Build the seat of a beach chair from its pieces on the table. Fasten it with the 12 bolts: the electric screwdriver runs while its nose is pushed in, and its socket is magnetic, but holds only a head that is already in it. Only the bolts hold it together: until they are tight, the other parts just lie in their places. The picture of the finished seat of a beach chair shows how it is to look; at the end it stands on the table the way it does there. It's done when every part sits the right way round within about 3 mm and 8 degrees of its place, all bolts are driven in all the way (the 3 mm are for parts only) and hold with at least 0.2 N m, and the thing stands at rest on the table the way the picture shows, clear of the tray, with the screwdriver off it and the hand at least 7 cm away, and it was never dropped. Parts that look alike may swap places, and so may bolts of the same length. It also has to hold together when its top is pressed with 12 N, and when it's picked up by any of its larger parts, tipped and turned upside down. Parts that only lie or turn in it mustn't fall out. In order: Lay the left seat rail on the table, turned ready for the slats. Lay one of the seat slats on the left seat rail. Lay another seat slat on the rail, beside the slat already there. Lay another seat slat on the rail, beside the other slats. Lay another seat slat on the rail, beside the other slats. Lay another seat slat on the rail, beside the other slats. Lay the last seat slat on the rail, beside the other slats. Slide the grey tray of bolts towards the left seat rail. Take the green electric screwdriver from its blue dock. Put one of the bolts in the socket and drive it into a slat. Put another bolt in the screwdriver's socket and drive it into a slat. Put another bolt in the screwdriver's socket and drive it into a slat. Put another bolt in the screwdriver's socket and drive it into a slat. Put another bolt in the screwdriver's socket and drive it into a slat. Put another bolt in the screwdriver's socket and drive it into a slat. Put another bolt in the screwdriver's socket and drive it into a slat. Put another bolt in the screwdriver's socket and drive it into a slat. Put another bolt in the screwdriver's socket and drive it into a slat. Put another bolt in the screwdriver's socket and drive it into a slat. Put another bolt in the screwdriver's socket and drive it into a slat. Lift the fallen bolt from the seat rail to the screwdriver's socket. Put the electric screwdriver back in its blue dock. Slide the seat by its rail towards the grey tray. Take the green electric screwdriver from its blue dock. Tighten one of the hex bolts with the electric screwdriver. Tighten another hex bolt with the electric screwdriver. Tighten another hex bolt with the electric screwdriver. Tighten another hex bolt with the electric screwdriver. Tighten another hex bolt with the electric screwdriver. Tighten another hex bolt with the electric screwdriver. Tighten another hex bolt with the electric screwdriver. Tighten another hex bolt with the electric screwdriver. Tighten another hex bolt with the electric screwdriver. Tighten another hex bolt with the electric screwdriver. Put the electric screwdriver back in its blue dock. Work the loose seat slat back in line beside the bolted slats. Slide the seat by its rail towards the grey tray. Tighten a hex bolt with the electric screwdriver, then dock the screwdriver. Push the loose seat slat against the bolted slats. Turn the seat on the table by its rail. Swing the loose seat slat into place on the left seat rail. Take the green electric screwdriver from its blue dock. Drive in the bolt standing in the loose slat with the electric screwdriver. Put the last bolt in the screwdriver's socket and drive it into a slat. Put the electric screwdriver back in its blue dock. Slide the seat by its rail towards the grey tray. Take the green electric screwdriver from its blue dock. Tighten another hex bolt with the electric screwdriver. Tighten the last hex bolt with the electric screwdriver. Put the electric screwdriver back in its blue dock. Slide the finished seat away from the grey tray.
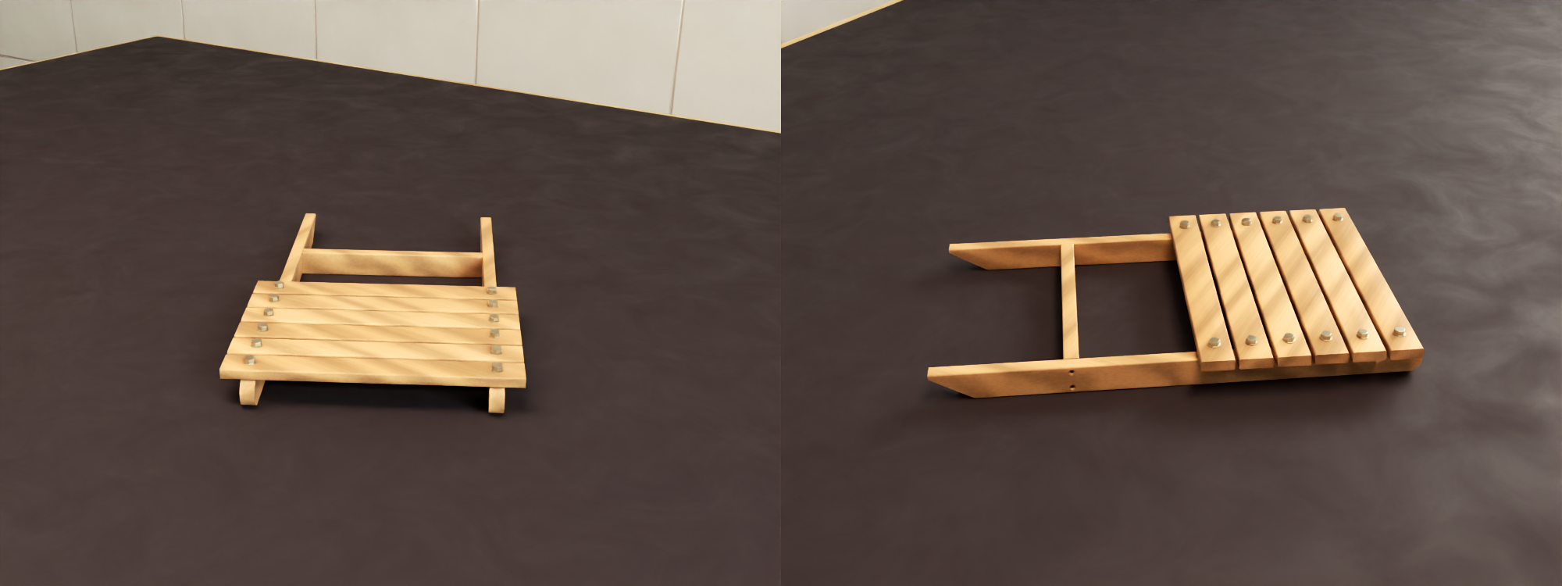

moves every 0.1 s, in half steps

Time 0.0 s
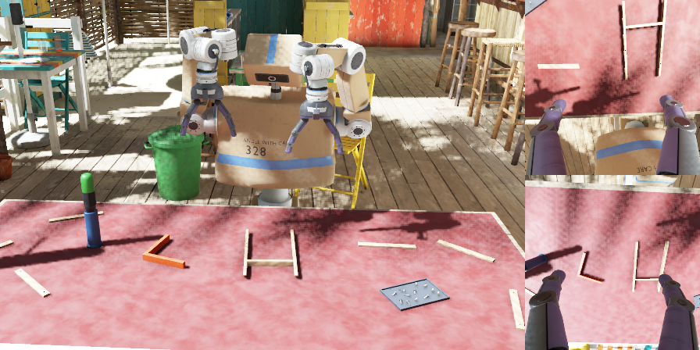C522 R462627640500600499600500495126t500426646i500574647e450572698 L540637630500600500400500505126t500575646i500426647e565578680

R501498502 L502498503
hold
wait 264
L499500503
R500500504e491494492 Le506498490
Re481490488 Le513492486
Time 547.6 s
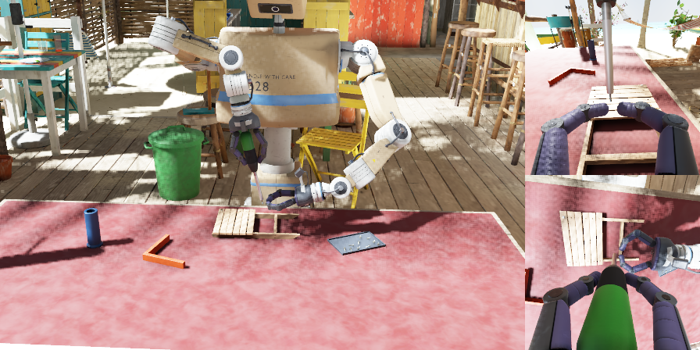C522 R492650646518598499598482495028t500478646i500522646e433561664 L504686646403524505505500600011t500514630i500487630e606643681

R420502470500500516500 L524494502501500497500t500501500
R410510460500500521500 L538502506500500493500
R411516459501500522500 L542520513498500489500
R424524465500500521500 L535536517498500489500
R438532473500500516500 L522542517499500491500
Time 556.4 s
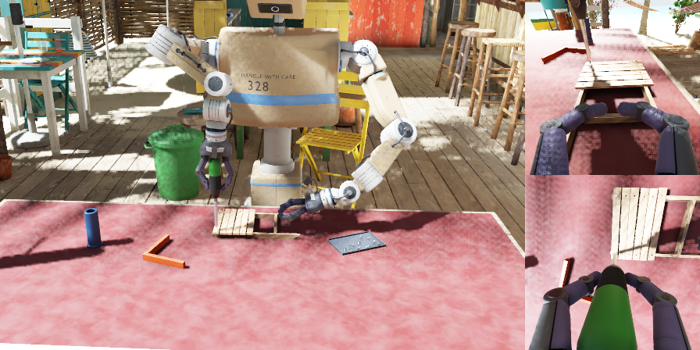C522 R467668636496600500600504495028t500478646i500522646e432568662 L514698650406535504505500600012t500515630i500486631e612642684

hold
R501500502
hold
hold
hold
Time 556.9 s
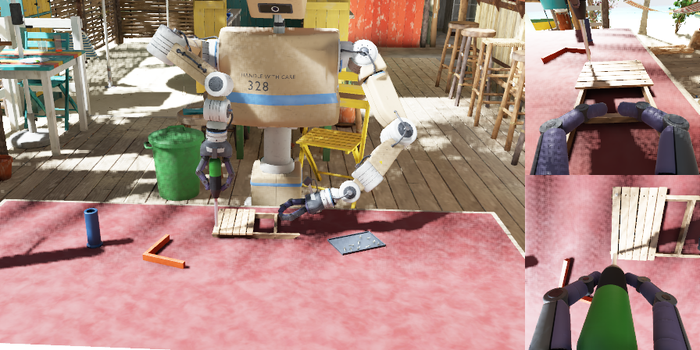C522 R467668636496600500600504495028t500478646i500522646e432568662 L514698650406535504505500600012t500515630i500486631e612642684

hold
hold
hold
hold
hold
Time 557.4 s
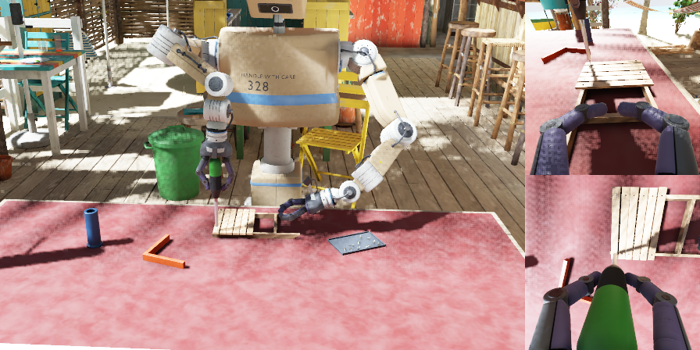C522 R467668636496600500600504495028t500478646i500522646e432568662 L514698650406535504505500600012t500515630i500486631e612642684

hold
hold
hold
hold
hold
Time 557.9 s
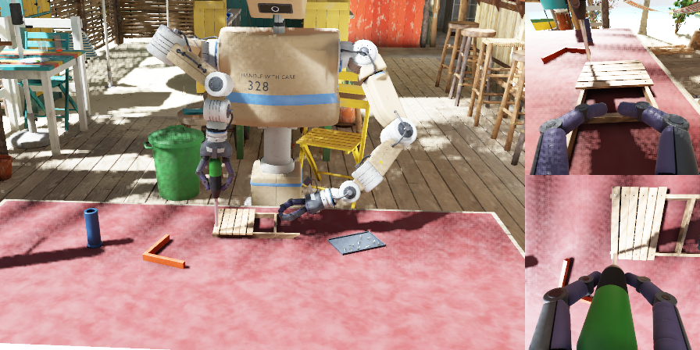C522 R467668636496600500600504495028t500478646i500522646e432568662 L514698650406535504505500600012t500515630i500486631e612642684

hold
hold
hold
hold
R499500503
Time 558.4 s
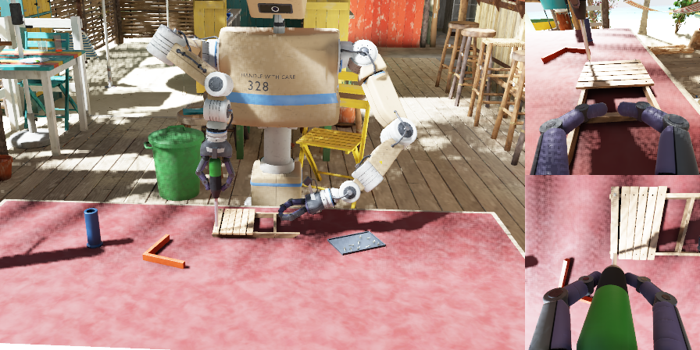C522 R467668636496600500600504495028t500478646i500522646e432568662 L514698650406535504505500600012t500515630i500486631e612642684

R498502504
R498504504i500460479
R498504504
R499506503
R499506503
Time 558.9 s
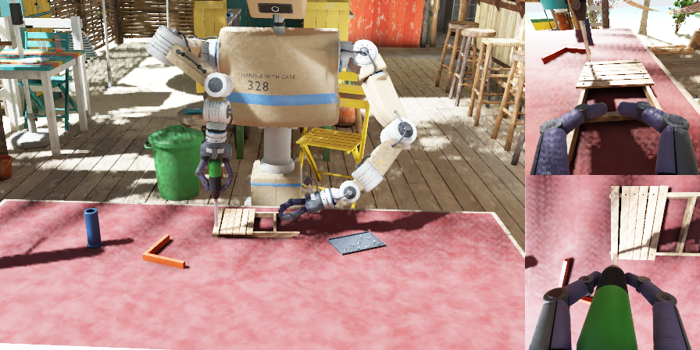C522 R467669636496600500600504495028t500478645i500522647e432568662 L514698650406535504505500600012t500515630i500486631e612642684

R499506503
R499506503
hold
hold
hold
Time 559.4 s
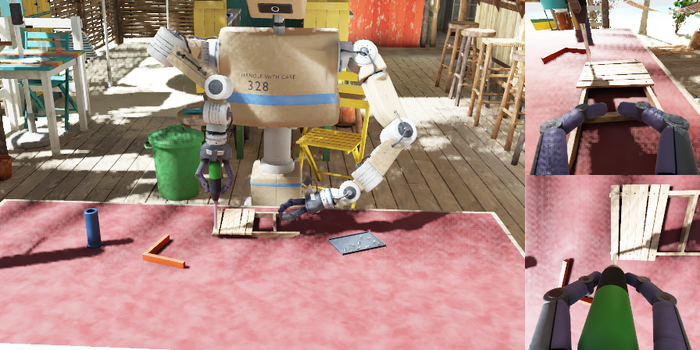C522 R466670636495600500600505495028t500478645i500523647e432569662 L514698650406535504505500600012t500515630i500486631e612642683

hold
hold
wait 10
Ri500460478
R500500504
R502504503
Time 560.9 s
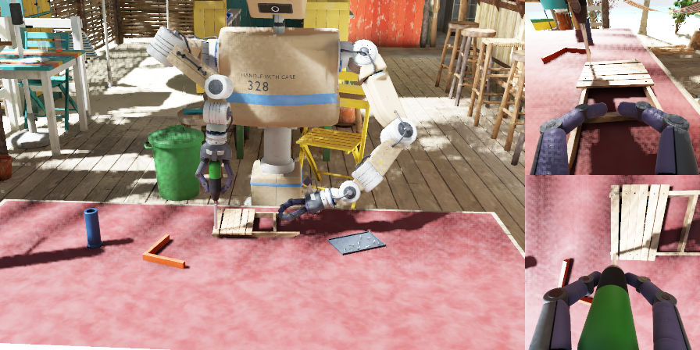C522 R466670636495600500600505495028t500478645i500523647e432569662 L514698650406535504505500600012t500515630i500486631e612642684

hold
R502504503
R499504503
R499504503
hold
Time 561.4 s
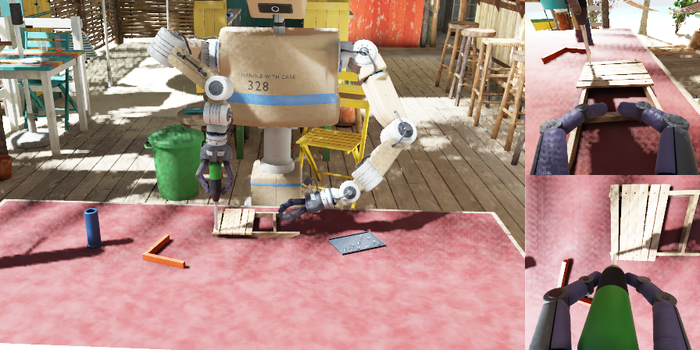C522 R467670636495600500600505495028t500478645i500523647e433570661 L514698650406535504505500600012t500515630i500486631e612642684

Rt500527488
hold
hold
hold
hold
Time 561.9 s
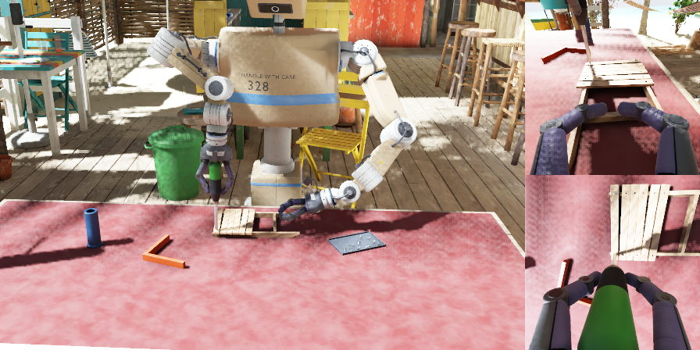C522 R467670636495600500600505495028t500478645i500523647e433570661 L514698650406535504505500600012t500515630i500486631e612642684

R500504504
hold
hold
hold
R501504502
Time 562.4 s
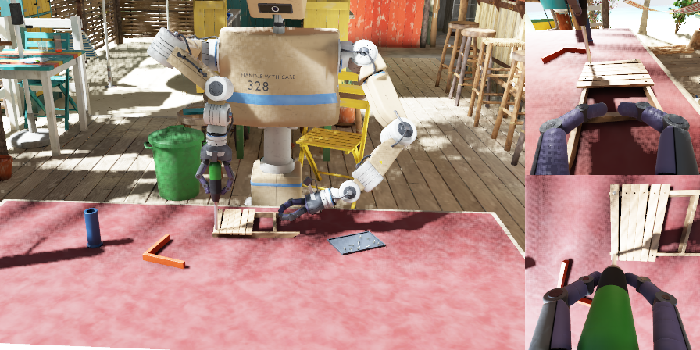C522 R467671636495600500600505495028t500478645i500522647e433570661 L514698650406535504505500600012t500515630i500486631e612642684

hold
hold
hold
hold
R500502504
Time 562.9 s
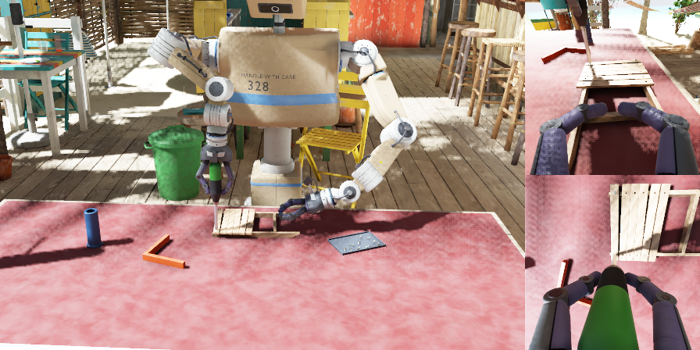C522 R467671636495600500600505495028t500478645i500522647e433570661 L514698650406535504505500600012t500515630i500486631e612642684

hold
hold
R499500503
R499498503
R499498503
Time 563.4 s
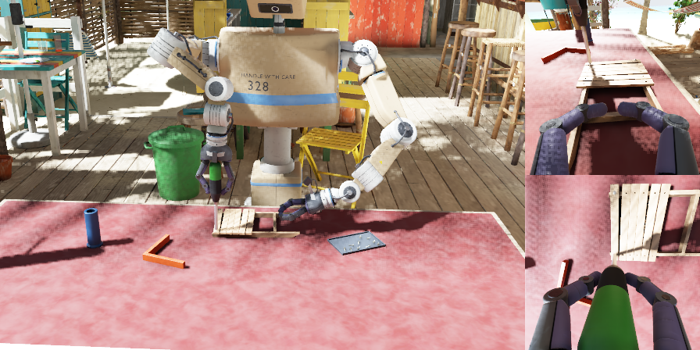C522 R467671636495600500600505495028t500478645i500523647e433570661 L514698650406535504505500600012t500515630i500486631e612642684

R499496503
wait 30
Ri500459477
hold
hold
hold
hold
hold
hold
hold
hold
hold
hold
hold
hold
hold
hold
hold
hold
hold
hold
hold
hold
hold
hold
hold
hold
hold
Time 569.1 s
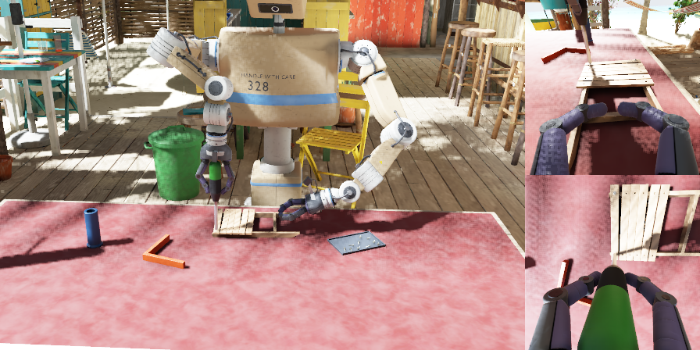C522 R467671636495600500600505495028t500478645i500522647e432570661 L514698650406535504505500600012t500515630i500486631e612642684

hold
Rt500526488
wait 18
Rt500526489
hold
hold
hold
hold
hold
hold
hold
hold
hold
hold
hold
hold
hold
hold
hold
hold
hold
R501498502 L507486500498500501500
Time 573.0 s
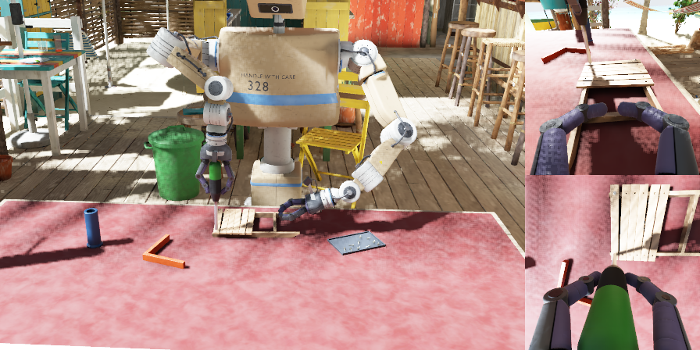C522 R467671636495600500600505495028t500478645i500522647e432570661 L514697650406535504505500600012t500515630i500486631e612642684

R499496503 L516468500496502500500
R489496513491500492500 L522460499485506497500
R477498527480500482500 L523466496471512494500t500499500i500501500
R468500537474500476500 L530470492450522490500
R466504538472500472500 L538472490431532484500
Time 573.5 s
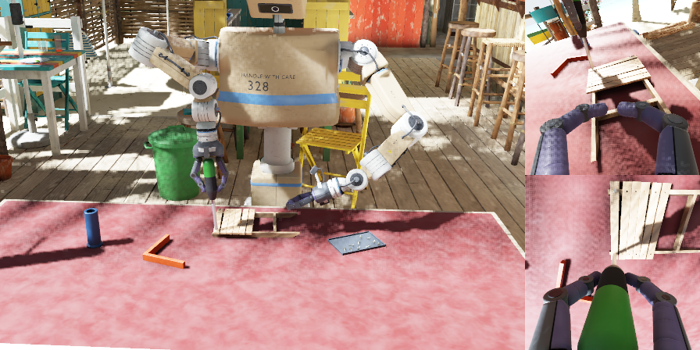C522 R462671641508599486600491496028t500478646i500522647e418570665 L521689648409541504517527595011t500514630i500487631e620637683

R468508537472500472500 L547474489418540483500
R470510536472500472500e386554566 L548478491413546481500
R478504526480500482500 L546484492413552481500
R489496513e456530532 L545486490415558480500t500499500i500501500
R499486503 L545490490416562479500i500503499
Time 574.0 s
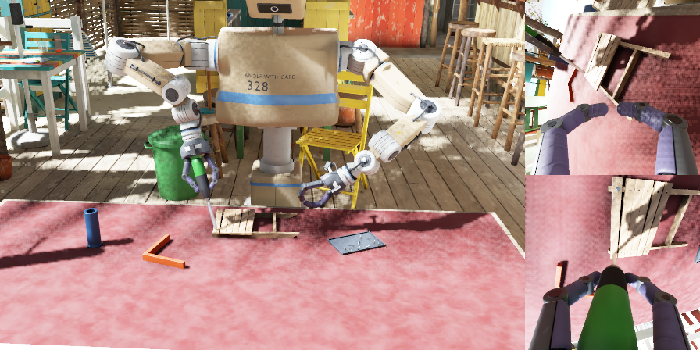C522 R457672646523592469597475499028t500478646i500522647e395579678 L533685645420560504557574535010t500513630i500487630e628624678

R503480501 L543492491419564480500t500497498i500506497
R505466501503500501500 L542494492423568480500t500499500i500500501
R508452502504500500500 L539494491425570479500i500499501
R527438503510498501500i500459476 L537494492430574478500e498454473
R554428501515498503500 L536496495432576479500
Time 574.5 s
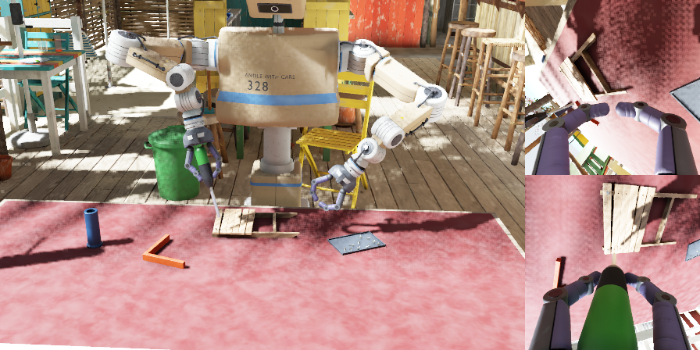C522 R461662646523594474597475498028t500478646i500522647e397573678 L544685642435576504562556445007t500512630i500489630e631613673

R577430502518498503500 L537496492437580479500
R590438503521498504500 L538498494439584478500
R593448504523496503500e595458461 L535496493443586477500
R590454503523496503500 L536496495448588477500
R578462503517498502500 L535498493452588477500
